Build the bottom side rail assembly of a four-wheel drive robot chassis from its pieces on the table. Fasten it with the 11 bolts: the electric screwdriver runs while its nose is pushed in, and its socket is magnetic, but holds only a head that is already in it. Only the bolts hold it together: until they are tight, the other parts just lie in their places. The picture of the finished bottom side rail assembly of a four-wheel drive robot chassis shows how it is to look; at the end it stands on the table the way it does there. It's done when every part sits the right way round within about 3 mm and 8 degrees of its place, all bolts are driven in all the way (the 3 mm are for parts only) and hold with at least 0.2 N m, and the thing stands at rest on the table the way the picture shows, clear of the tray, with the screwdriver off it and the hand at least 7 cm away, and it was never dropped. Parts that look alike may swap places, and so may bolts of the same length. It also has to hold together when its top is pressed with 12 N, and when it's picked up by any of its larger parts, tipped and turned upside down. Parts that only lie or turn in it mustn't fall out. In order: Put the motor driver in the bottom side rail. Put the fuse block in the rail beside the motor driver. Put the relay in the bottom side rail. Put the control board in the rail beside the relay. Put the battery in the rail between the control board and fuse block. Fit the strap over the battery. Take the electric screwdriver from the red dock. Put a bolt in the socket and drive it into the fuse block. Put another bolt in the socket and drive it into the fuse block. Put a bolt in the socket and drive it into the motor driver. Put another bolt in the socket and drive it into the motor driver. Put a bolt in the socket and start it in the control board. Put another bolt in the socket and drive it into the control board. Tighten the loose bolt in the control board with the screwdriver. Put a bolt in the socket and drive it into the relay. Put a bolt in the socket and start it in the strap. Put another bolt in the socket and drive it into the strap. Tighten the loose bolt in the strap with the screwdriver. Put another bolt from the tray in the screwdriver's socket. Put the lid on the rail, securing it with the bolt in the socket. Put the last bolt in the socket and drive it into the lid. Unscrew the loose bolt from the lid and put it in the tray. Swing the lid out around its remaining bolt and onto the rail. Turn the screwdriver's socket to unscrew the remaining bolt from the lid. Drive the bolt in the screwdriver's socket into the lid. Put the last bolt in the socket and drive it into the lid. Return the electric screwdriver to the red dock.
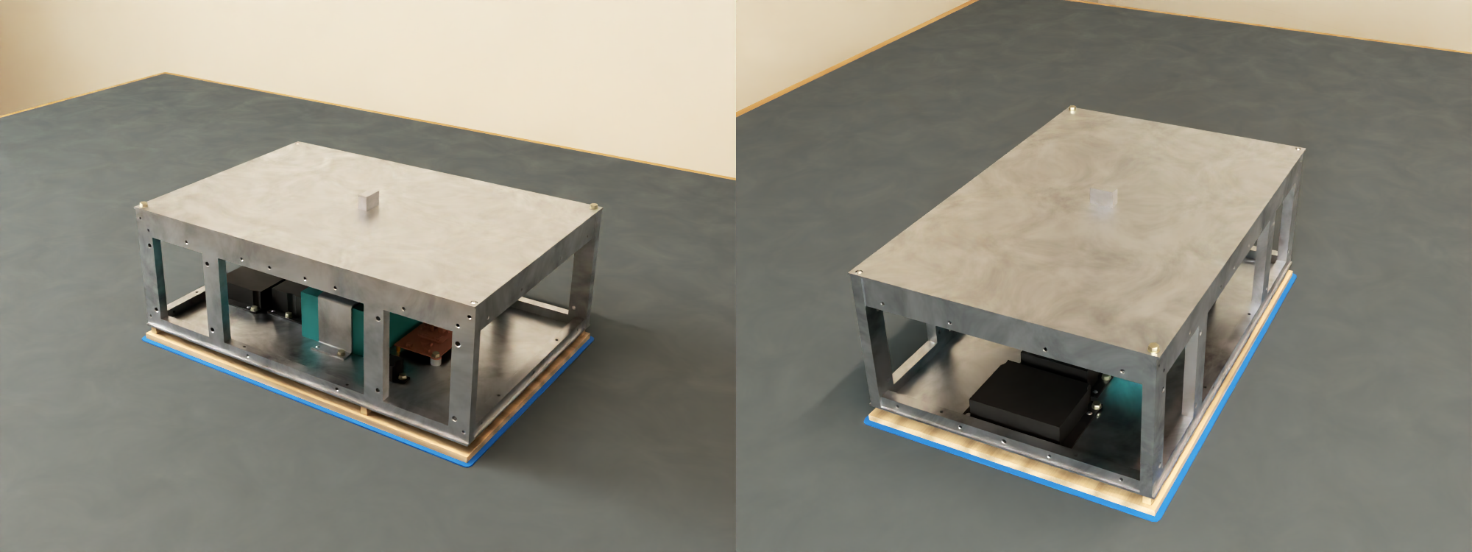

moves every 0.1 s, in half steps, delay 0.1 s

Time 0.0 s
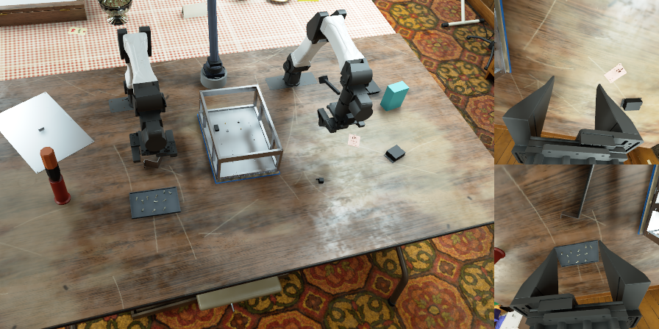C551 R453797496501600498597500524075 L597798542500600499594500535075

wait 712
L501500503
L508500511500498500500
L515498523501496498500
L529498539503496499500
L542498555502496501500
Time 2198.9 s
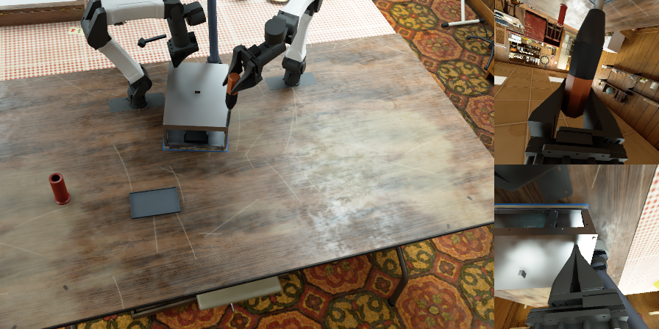C551 R463796593520598504476501597000 L510754523426524438566509425036

hold
hold
hold
hold
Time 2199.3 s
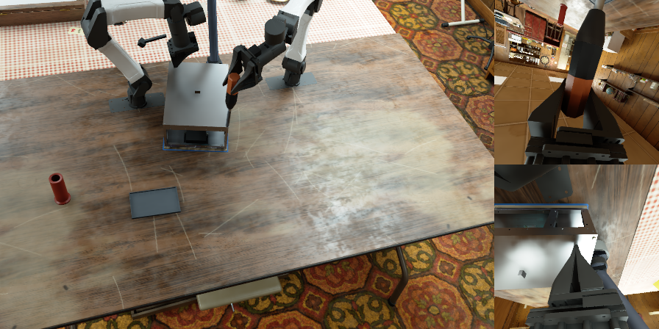C551 R463796593520598504476501597000 L510754523426524438566509425036

hold
hold
hold
hold
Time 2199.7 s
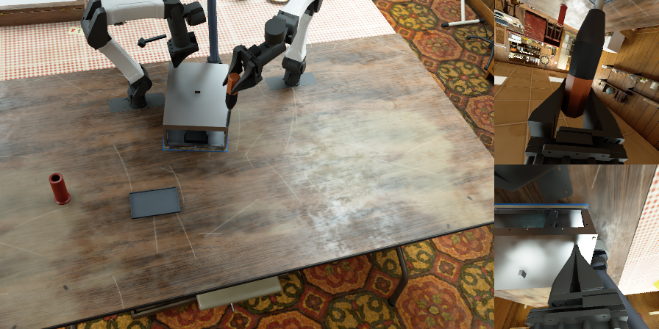C551 R463796593520598504476501597000 L510754523426524438566509425036

hold
hold
hold
hold
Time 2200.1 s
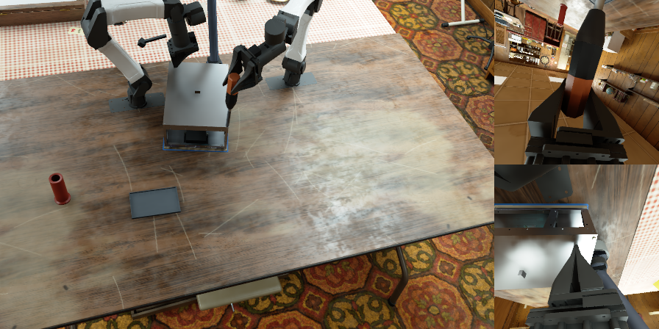C551 R463796593520598504476501597000 L510754523426524438566509425036

hold
hold
hold
hold
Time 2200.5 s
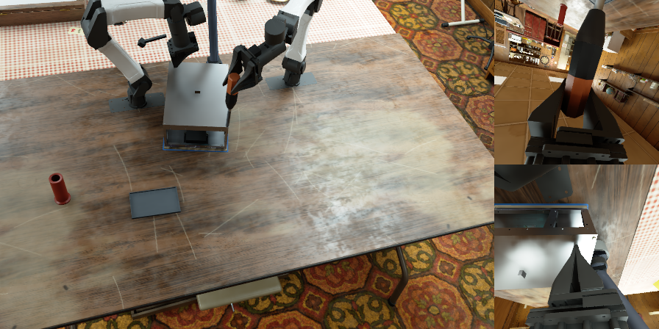C551 R463796593520598504476501597000 L510754523426524438566509425036

hold
hold
hold
hold
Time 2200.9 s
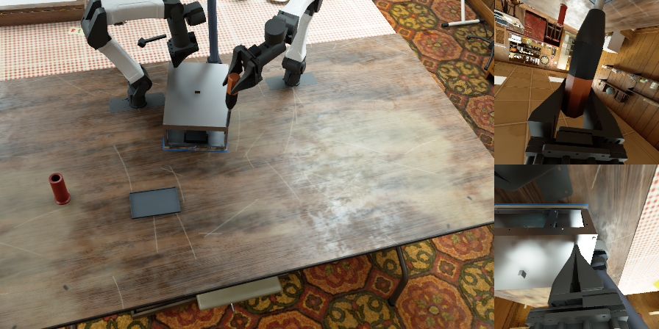C551 R463796593520598504476501597000 L510754523426524438566509425036

hold
hold
hold
hold
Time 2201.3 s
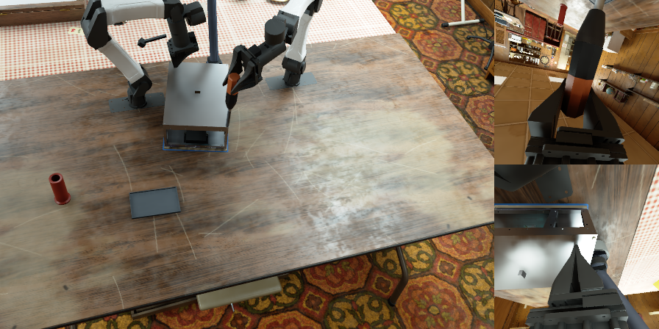C551 R463796593520598504476501597000 L510754523426524438566509425036

hold
hold
hold
hold
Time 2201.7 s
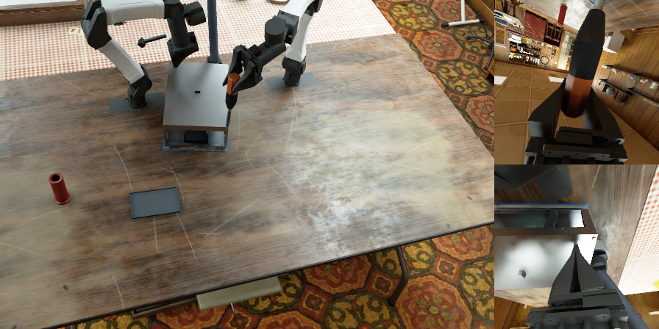C551 R463796593520598504476501597000 L510754523426524438566509425036

hold
hold
hold
hold
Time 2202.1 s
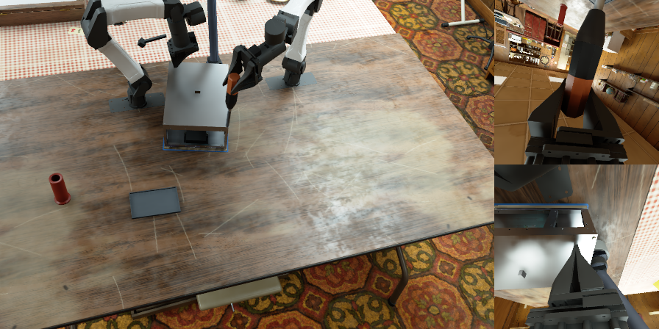C551 R463796593520598504476501597000 L510754523426524438566509425036

hold
hold
hold
hold
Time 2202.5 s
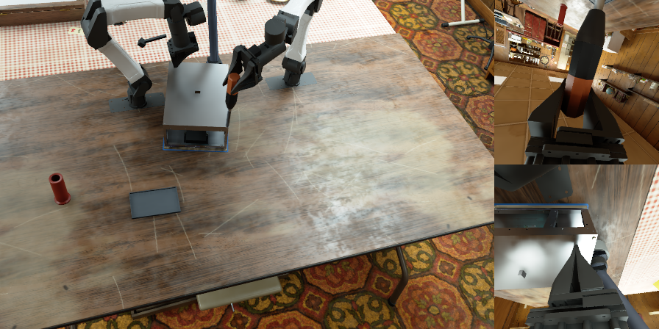C551 R463796593520598504476501597000 L510754523426524438566509425036

hold
hold
hold
hold
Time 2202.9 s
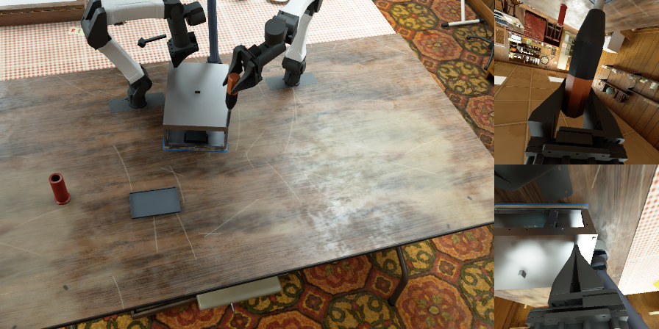C551 R463796593520598504476501597000 L510754523426524438566509425036

hold
hold
hold
hold
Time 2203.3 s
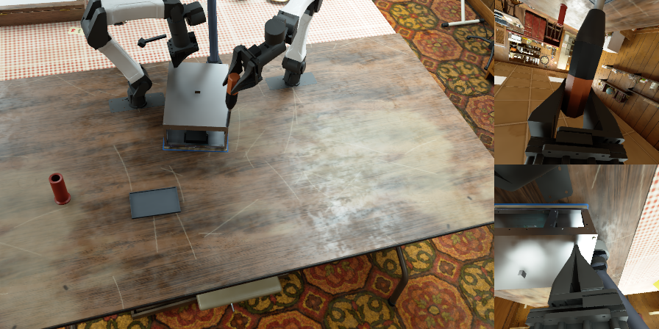C551 R463796593520598504476501597000 L510754523426524438566509425036

hold
hold
hold
hold
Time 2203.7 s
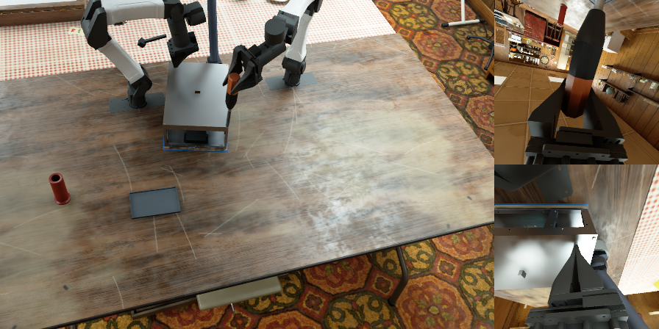C551 R463796593520598504476501597000 L510754523426524438566509425036

hold
hold
hold
hold
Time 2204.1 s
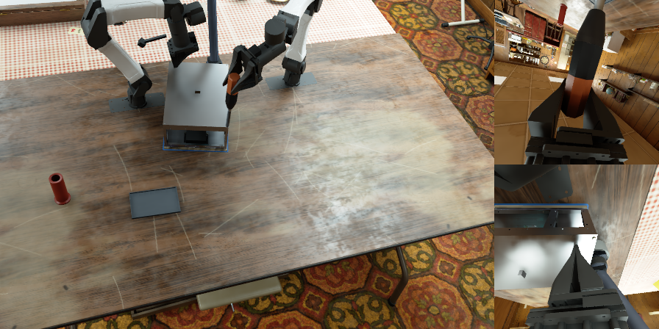C551 R463796593520598504476501597000 L510754523426524438566509425036

hold
hold
hold
hold
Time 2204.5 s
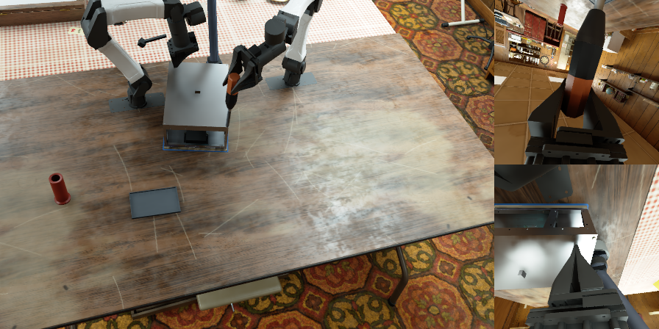C551 R463796593520598504476501597000 L510754523426524438566509425036

hold
hold
hold
hold
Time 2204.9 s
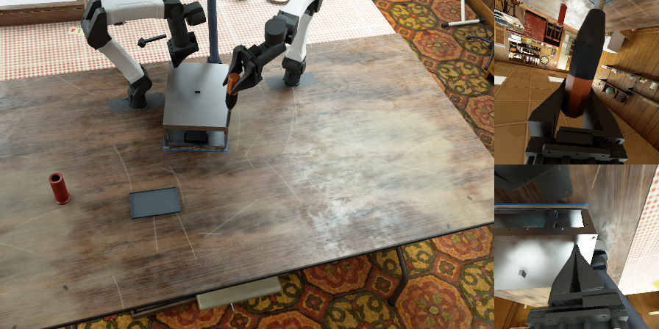C551 R463796593520598504476501597000 L510754523426524438566509425036

hold
hold
hold
hold
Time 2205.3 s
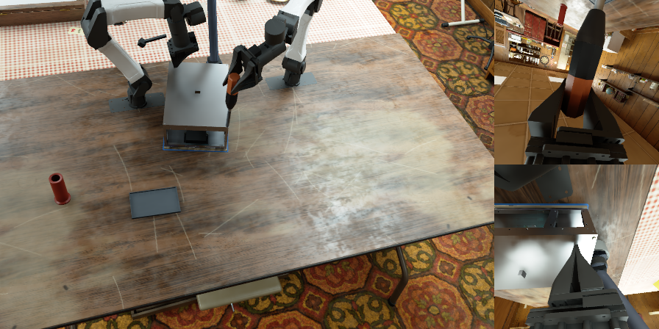C551 R463796593520598504476501597000 L510754523426524438566509425036

hold
hold
hold
hold
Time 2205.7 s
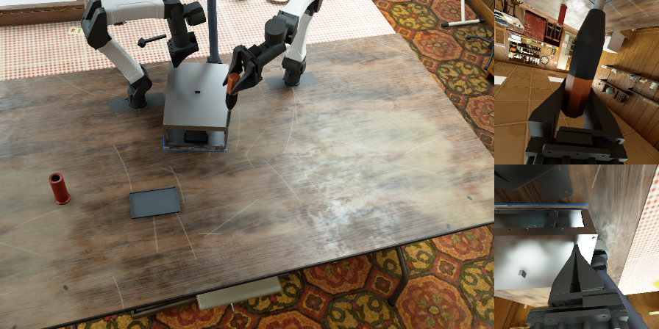C551 R463796593520598504476501597000 L510754523426524438566510425036

hold
hold
hold
hold
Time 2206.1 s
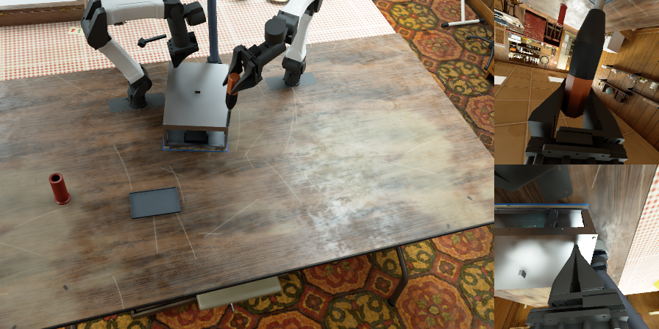C551 R463796593520598504476501597000 L510754523426524438566510425036

hold
hold
hold
hold
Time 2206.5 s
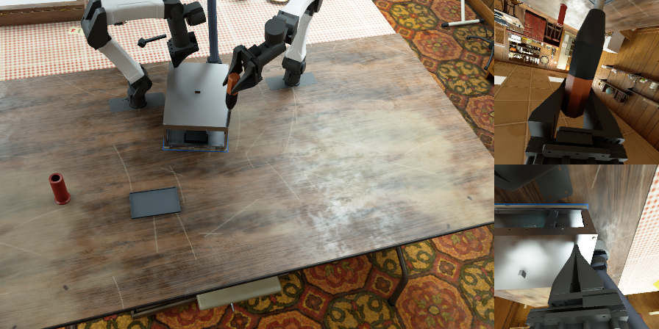C551 R463796593520598504476501597000 L510754523426524438566510425036

hold
hold
hold
hold
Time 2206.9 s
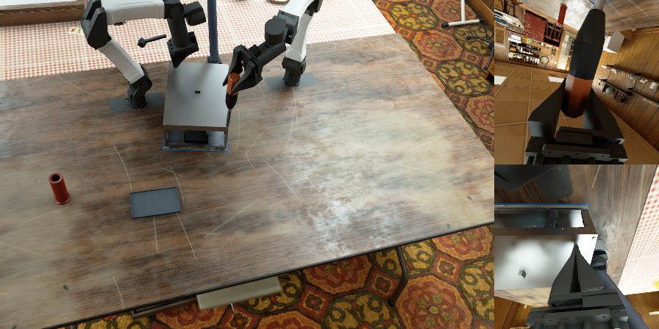C551 R463796593520598504476501597000 L510754523426524438566510425036

hold
hold
hold
hold
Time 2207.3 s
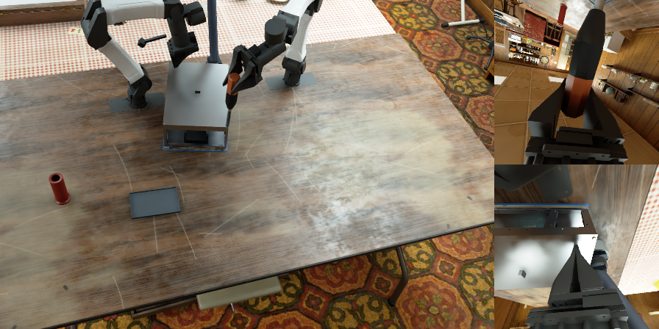C551 R463796593520598504476501597000 L510754523426524438566510425036

hold
hold
hold
hold
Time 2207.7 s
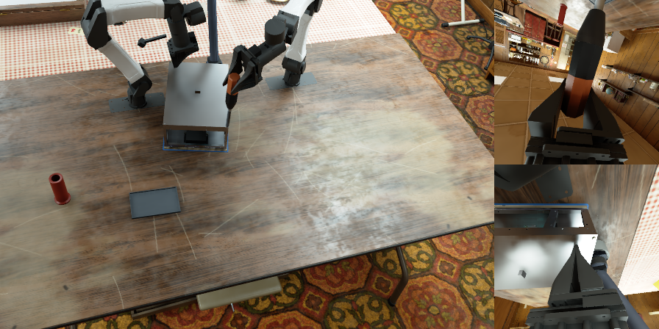C551 R463796593520598504476501597000 L510754523426524438566510425036

hold
hold
hold
hold
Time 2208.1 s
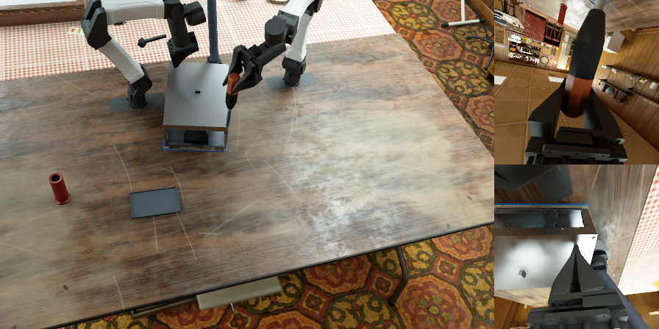C551 R463796593520598504476501597000 L510754523426524438566510425036

hold
hold
hold
hold
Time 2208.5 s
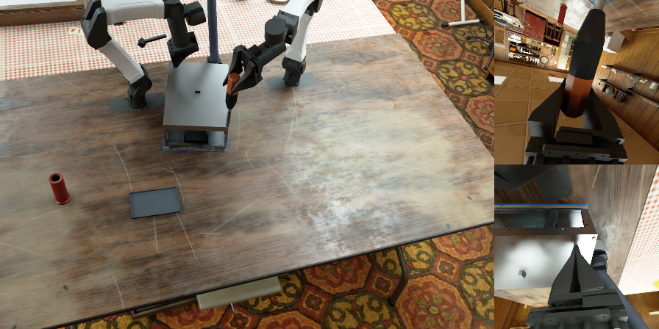C551 R463796593520598504476501597000 L510754523426524438566510425036

hold
hold
hold
hold
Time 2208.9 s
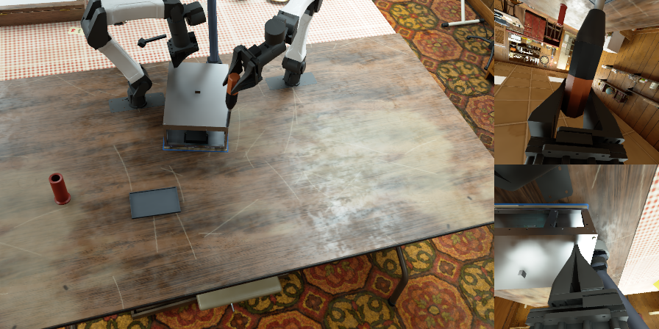C551 R463796593520598504476501597000 L510754523426524438566510425036

hold
hold
hold
hold
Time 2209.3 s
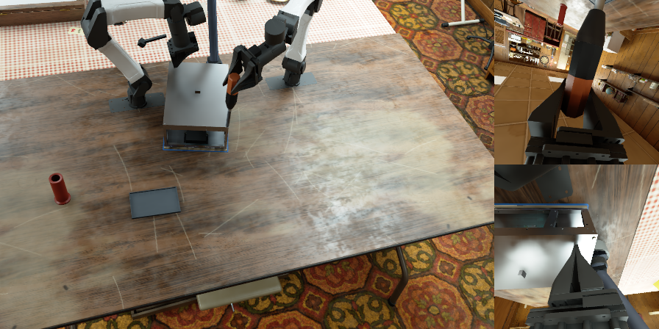C551 R463796593520598504476501597000 L510754523426524438566510425036

hold
hold
hold
hold
